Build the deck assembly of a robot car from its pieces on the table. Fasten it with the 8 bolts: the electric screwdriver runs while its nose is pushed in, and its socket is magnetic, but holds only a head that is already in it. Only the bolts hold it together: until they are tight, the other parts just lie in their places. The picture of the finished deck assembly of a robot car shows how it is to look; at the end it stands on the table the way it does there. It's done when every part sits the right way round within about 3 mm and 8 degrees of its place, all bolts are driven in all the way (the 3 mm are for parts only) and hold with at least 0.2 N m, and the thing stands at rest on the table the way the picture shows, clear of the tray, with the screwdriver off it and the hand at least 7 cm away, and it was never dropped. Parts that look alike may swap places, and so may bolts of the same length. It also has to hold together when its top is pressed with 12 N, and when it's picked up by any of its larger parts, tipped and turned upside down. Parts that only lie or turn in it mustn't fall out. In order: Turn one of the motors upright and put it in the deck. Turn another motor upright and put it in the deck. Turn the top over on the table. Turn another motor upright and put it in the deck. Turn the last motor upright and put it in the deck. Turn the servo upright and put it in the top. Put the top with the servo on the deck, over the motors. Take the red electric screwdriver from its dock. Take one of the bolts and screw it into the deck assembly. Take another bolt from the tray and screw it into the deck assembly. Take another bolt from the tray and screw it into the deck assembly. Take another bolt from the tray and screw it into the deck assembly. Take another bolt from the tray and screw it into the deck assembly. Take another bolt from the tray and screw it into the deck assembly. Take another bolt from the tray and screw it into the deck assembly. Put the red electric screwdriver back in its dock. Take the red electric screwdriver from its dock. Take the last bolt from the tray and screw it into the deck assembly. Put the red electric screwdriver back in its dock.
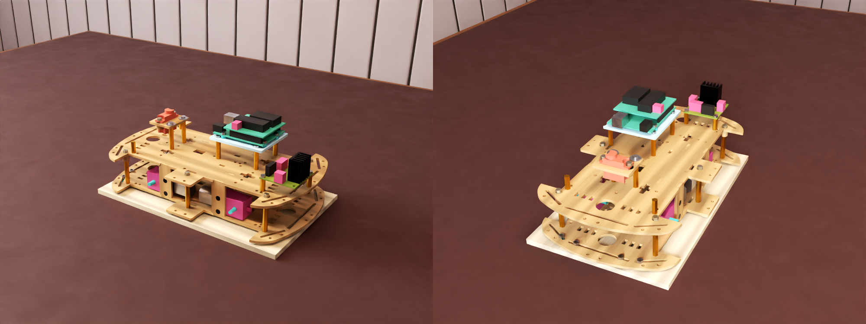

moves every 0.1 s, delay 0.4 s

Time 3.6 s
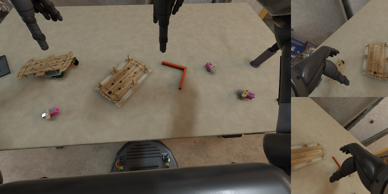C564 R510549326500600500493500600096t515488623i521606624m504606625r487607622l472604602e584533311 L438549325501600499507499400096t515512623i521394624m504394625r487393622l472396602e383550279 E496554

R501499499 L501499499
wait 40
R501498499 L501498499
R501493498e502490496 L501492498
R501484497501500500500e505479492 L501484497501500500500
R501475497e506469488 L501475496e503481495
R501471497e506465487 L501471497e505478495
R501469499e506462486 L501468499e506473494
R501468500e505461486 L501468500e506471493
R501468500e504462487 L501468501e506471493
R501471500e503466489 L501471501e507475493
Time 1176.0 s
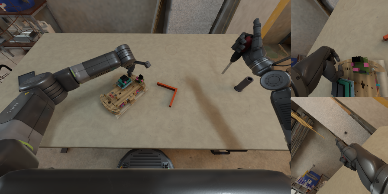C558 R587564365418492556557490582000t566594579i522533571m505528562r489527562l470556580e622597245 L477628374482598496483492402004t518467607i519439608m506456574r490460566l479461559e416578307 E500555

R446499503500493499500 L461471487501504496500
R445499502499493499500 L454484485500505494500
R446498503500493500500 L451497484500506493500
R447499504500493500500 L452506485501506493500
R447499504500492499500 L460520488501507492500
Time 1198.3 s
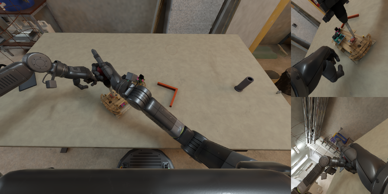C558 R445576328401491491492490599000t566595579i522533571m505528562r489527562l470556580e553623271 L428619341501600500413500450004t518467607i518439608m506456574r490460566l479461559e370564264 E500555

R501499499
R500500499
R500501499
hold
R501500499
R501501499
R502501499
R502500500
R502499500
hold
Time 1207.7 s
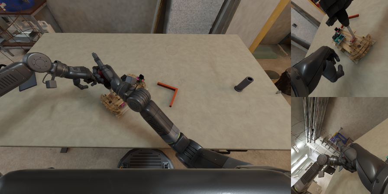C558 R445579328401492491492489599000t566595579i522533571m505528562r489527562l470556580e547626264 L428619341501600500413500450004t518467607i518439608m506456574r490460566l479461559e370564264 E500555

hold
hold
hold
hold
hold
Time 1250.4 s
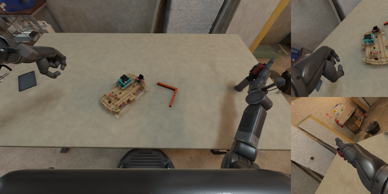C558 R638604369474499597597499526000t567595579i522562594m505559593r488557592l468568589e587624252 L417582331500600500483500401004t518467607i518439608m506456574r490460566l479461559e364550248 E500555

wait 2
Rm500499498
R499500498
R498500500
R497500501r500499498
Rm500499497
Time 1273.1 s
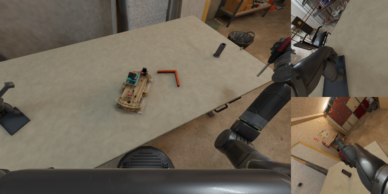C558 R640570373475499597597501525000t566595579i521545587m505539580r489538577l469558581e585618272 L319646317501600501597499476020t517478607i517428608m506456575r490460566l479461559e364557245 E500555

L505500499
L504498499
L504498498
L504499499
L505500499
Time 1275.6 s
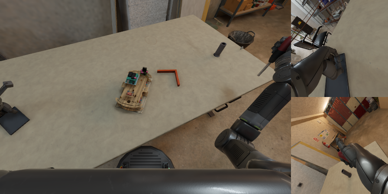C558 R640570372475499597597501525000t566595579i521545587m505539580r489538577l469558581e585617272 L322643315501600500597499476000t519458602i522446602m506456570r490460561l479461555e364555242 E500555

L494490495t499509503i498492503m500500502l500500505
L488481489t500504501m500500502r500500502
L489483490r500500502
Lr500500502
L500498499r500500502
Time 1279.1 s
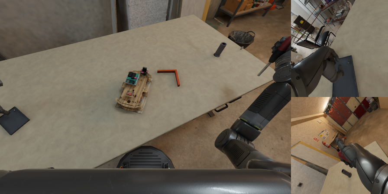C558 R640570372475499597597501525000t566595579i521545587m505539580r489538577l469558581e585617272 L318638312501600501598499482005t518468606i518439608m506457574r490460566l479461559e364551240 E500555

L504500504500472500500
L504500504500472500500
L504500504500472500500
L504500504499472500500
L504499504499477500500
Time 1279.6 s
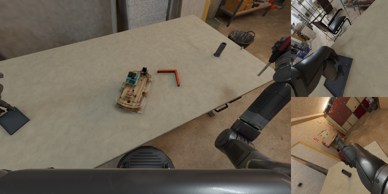C558 R640570372475499597597501525000t566595579i521545587m505539580r489538577l469558581e585617272 L320638314501600501595499530005t518468606i518439608m506457574r490460566l479461559e365561249 E500555

L503499502500488500500
L501499500500496501500
hold
hold
hold
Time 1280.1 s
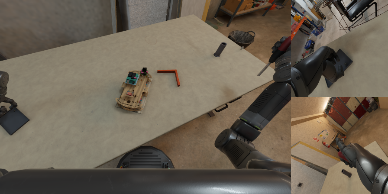C558 R640570372475500597597501525000t566595579i521545587m505539580r489538577l469558581e585617271 L321639316501600501573499568005t518468606i518439608m506457574r490460566l479461559e371570262 E500555

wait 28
L499499499t500503500i500497500
L494502499500502500500t500507501i499493500
L490505499500504500500t500502500i500498500
L490507499500504500500t499506500i499495500
L492509498500503500500t499506500i499495500
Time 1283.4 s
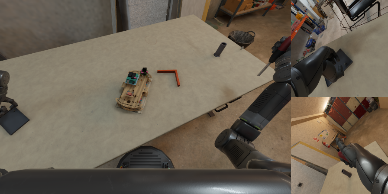C558 R640570372475499597597501525000t566595579i521545587m505539580r489538577l469558581e585617272 L321639316500600500572500569005t517468606i518438608m506457574r490460566l479461559e371571264 E500555

L496510498
L499509499t500502500
L500505499
hold
L500499499
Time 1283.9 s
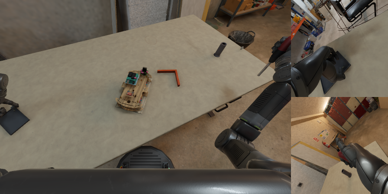C558 R640570372475500597597501525000t566595579i521545587m505539580r489538577l469558581e585617272 L317643316500600500576500565018t517477607i517430608m506457574r490460566l479461559e372572265 E500555

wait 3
L501499500
L501500500
L501501500
L500501499
L500501499
hold
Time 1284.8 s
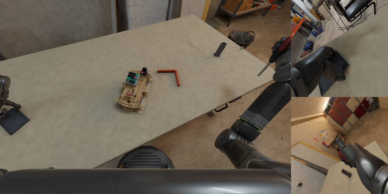C558 R640570372475499597597501525000t566595579i521545587m505539580r489538577l469558581e585617272 L317645316500600500576500565020t517478607i517429608m506457574r490460566l479461559e373574266 E500555

L500500499
L499500498
L498500497
L497499496
L497499496
L497499496
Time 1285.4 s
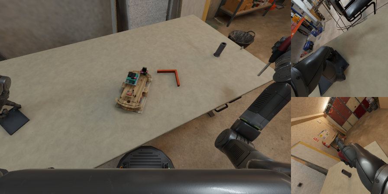C558 R640570372475499597597501525000t566595579i521545587m505539580r489538577l469558581e585617272 L316645316500600501576499565020t517477606i517429608m506457574r490460566l479461559e373574266 E500555

L497499497
L497499497
L498500498
hold
hold
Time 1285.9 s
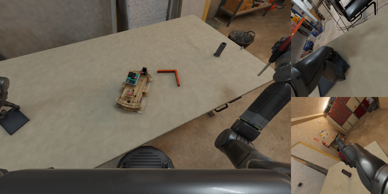C558 R640570372475499597597501525000t566595579i521545587m505539580r489538577l469558581e585617272 L315646315500600500576500565020t517478606i517429608m506457574r490460566l479461559e373574265 E500555

L501499499
hold
hold
hold
Le504515497
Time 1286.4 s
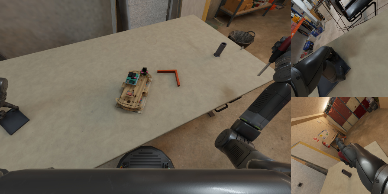C558 R640570372475499597597501525000t566595579i521545587m505539580r489538577l469558581e585617272 L314646314500600500576500565020t517478606i517429608m506457574r490460566l479461559e373574266 E500555

Lt500498500i500502500
L503493498500500500500i500502499
L506481498t501489497i502510496m500500498r500500498l500500499
L512479497t502482493i503516492m500500497r500500497l500500497
L516481496501500500500t502480492i503518492m500500497r500500497l501500497
L496506500500500500500t502486494i502512495m500500497r500500497
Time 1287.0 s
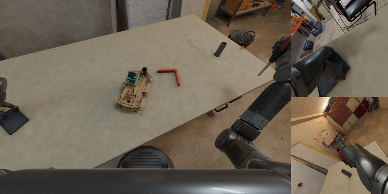C558 R640569372475500597597501525000t566595579i521545587m505539580r489538577l469558581e585617272 L314646314500600500576499565018t517477606i517430608m506457574r490460566l479461559e374577264 E500555

Lt501491498i501507500m500500497r500500497l501499498
L494509502t501491497i501508499m500500497r500500497l500500498
Lt502489494i502510496m500500497r500500497l500500498
Lt502489492i502511494m500500497r500499497l500500498
Lt499510503i498492504m500500503r499498505l500501502
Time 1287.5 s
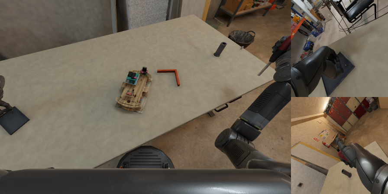C558 R640569372475499597597501525000t566595579i521545587m505539580r489538577l469558581e585617272 L315642313500600501576500565000t519459601i520446601m506457570r490460562l479461556e371575260 E500555

L504495499t499510504
L512487497t499509503r500501506
L516482495m500500502r500501503l500500502
L512487495t500501500m500500502
Lm500500502l501500502
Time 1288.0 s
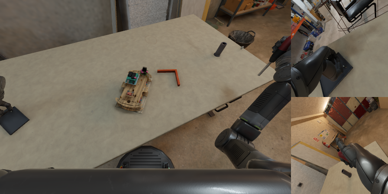C558 R640569372475499597597501525000t566595579i521545587m505539580r489538577l469558581e585617272 L315642313500600501576500565000t518461604i519444606m507457568r490459562l479461555e373576262 E500555

L501499500m500500502
Lm500500502l500500502
hold
hold
hold
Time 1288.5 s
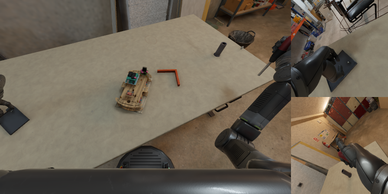C558 R640569372475499597597501525000t566595579i521545587m505539580r489538577l469558581e585617272 L320638312500600501576500565005t517467606i518438608m507457572r490460566l479461558e370573257 E500555

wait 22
L499498500500508500500
L497498502500519501500
L496498502500526502500
L496499501500528502500
L496499501500528502500
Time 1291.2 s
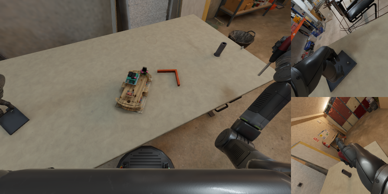C558 R640569372475499597597501525000t566595579i521545587m505539580r489538577l469558581e586617272 L320638312500600501576500564005t517467606i518438608m507457574r490460566l478461560e370573257 E500555

L496499502500528502500
L496499502500528503500
L496499502500528503500
L497499502500528502500
L497499502500528502500
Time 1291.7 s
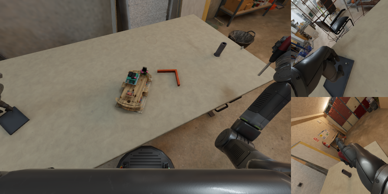C558 R640569372475499597597501525000t566595579i521545587m505539580r489538577l469558581e586617272 L318638313497600501597503524005t517467606i518438608m507457574r490460566l478461560e366566248 E500555

L498499500500520502500
L499498500500509501500
hold
hold
hold
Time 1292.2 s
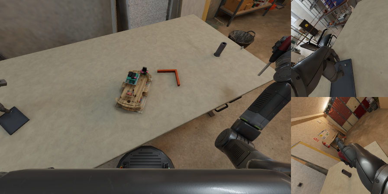C558 R640569372475499597597501525000t566595579i521545587m505539580r489538577l469558581e586617272 L315638314493600502597507475005t517467606i518438608m507457574r490460566l478461560e364555241 E500555

hold
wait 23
L501499500500494500500
L502499500500482500500
L503499500500471500500
L504500500500466500500
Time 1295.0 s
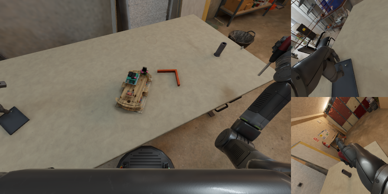C558 R640569372475499597597501525000t566595579i521545587m505539580r489538577l469558581e586617272 L315638314493600502596507472005t517467606i518438608m507457574r490460566l478461560e364553240 E500555

L504500501500466500500e509533524
L503500501500466501500
L502502503500471501500t500501500
L501510505499480500500
L500515506499489500500
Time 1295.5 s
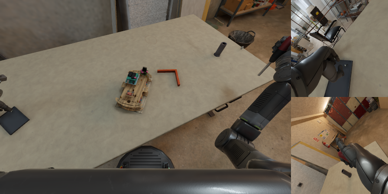C558 R640569372475499597597501525000t566595579i521545587m505539580r489538577l469558581e586617272 L316638314493600500599507512005t517467606i518438608m507457574r490460566l478461560e365562244 E500555

L500516505
L500511502500499501500
L500505500
hold
hold
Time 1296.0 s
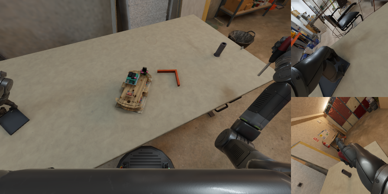C558 R640570372475500597597501525000t566595579i521545587m505539580r489538577l469558581e585617271 L316643316494600497588507547006t517468606i518438608m507457574r490460566l478461560e371576258 E500555

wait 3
L501500500
L501502500
hold
hold
Lt500501502
hold
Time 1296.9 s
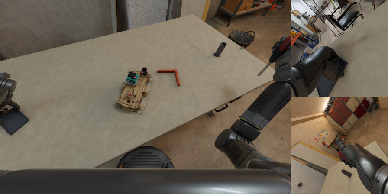C558 R640570372475499597597501525000t566595579i521545587m505539580r489538577l469558581e585617272 L316645317493600497588508547005t517468606i518438608m507457574r490460566l478461560e373578260 E500555

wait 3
Le502506500
Lt500499501
Lt501498499i501503499r500500499l501499499
Lt501496498i501505498m500500497r500500497l501499498
L500501499t501495497i501506497l501500497
Lt501495499i501505498m500500497r500500497l501500497
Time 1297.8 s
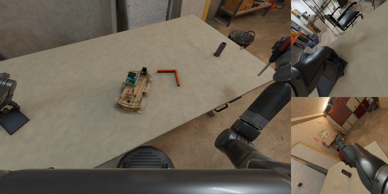C558 R640570372475499597597501525000t566595579i521545587m505539580r489538577l469558581e585617272 L316645317493600497588508547005t517468606i518438608m507457574r490460566l478461560e373579260 E500555

Lm500500497r500500497
Lt500499501i500501501m500500497r500500497l500500498
Lt500498499i500502500m500500497r500500497l500500498
L500500500t500497499i500503500m500500497l500500498
Lt500499500i500501500m500500497r500499497l500499498
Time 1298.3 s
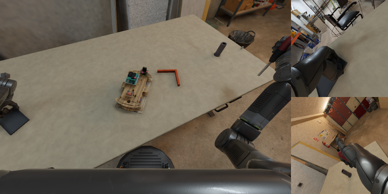C558 R640569372475499597597501525000t566595579i521545587m505539580r489538577l469558581e585617272 L316646317493600497588508547000t518462604i519445605m507457571r490460563l479461557e373579260 E500555

L501501500t500499501m500499498r500499498
L501501499i500500501r500499499l500499499
Lt500500501i500499501m500499501r500499500l500499500
Lm500500502r500499502l500500502
Lt500499500i500501501m500500503r500500502
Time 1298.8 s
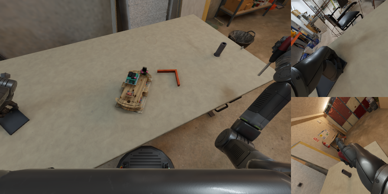C558 R640569372475499597597501525000t566595579i521545587m505539580r489538577l469558581e585617272 L316646317493600497588508547000t518460604i519447606m507457566r490460559l479460553e373579261 E500555

Lt500497499i500502500m500500501r500500501l501500501
Lm500500499r500500499l501500499
Lt500498499
hold
Lm500500501l500500501
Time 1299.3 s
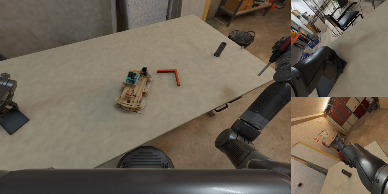C558 R640569372475499597597501525000t566595579i521545587m505539580r489538577l469558581e585617272 L316646317493600497588508547000t518460605i519447606m507456567r490458559l478460554e373579261 E500555

Lr500500501
Le508519499
hold
L500501498t500497499i500502500
Lt500498500
L500500499i500501500
Lm500500499r500500499l500500499
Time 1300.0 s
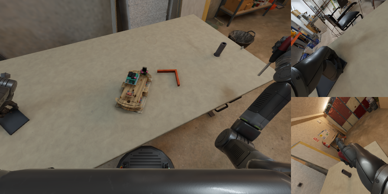C558 R640569372475499597597501525000t566595579i521545587m505539580r489538577l469558581e585617272 L316646318493600497588508547000t518459605i519447606m507456567r490459560l479460554e374582260 E500555

L500499499i500501500
hold
Lt500499500i500500501
L500498499m500500501l500500501
L500497499r500500501
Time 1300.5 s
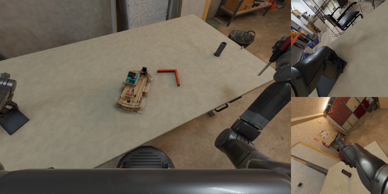C558 R640569372475499597597501525000t566595579i521545587m505539580r489538577l469558581e585617272 L316646317493600497588508547000t518459605i519448606m507456567r490459560l479460554e375584260 E500555

L500496499m499500502
L500495500r500500501l501500501
L501499499r500500501
Lm500500501
hold
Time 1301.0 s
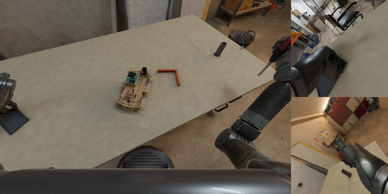C558 R640569372475499597597501525000t566595579i521545587m505539580r489538577l469558581e585617272 L316645317493600497588508547000t518460606i519447607m507456567r490459559l478460554e375584260 E500555

L500499500
hold
Lr500500501
L500498500
L500493500l500501501
L500489500m500500501
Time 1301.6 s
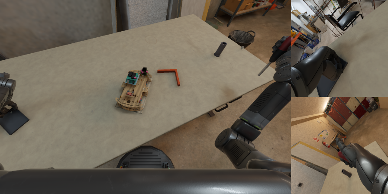C558 R640569372475499597597501525000t566595579i521545587m505539580r489538577l469558581e586617272 L316645317493600497588508547000t518460606i519447607m506456568r490459561l479460555e375584260 E500555

L500491500
hold
hold
hold
hold
hold
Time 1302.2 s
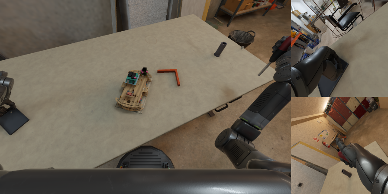C558 R640569372475499597597501525000t566595579i521545587m505539580r489538577l469558581e586617272 L316643317493600497588508547000t518460606i519447607m506456569r490459561l479461556e375583260 E500555

Lt500498499i500502499
Lt500497499m500500498r499500498l500499499
Li500503499m500500497l500499498
Lr500499498
Lm500500498r500499498l500499498
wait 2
Lt501497498
L501498499
L502494497t500498499i500501499m500500501r500501501l501501501
L503490495t500500499i500499500m500501503r500501504l500500502
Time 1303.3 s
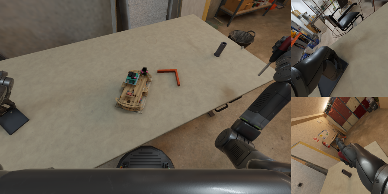C558 R640569372475499597597501525000t566595579i521545587m505539580r489538577l469558581e586617272 L316643317493600497588508547000t517459606i519448608m506456566r490458558l478459553e375583260 E500555

L504488493t500507501i499493500m500500507r500500504l500502505
L504488493t500508502i499492500r500501503l500501504
L503491496t500507500m500500505r500500502l500500503
Lm500500502r500500502l500500502
Lm500500501r500500502
hold
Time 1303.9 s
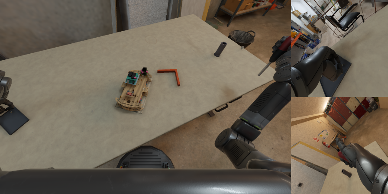C558 R640569372475499597597501525000t566595579i521545587m505539580r489538577l469558581e586617272 L317639315493600497588508547000t518463606i519443607m506457571r490459562l478460557e373581257 E500555

L501499499r500501501
L501499499r500501501
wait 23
L500499499500498500500i500499500
L501499499502492498500
L501499498503485496500
L501498497503481495500
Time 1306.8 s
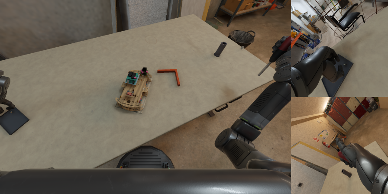C558 R640569372475499597597501525000t566595579i521545587m505539580r489538577l469558581e586617272 L318638315493600497588508547005t518468606i518439608m506457574r490460566l478461559e372580255 E500555

L502499498503483496500t500501501
L502499499502490498500
hold
hold
hold
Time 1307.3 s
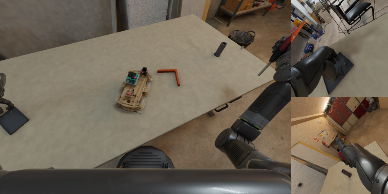C558 R640569372475500597597501525000t566595579i521545587m505539580r489538577l469558581e586617272 L318638314499600499576501565005t518468606i518438608m506457574r490460566l478461559e374581260 E500555

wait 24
L500500500
L496508503
L494515506
L495516505
L498511502500500500500
L499505500
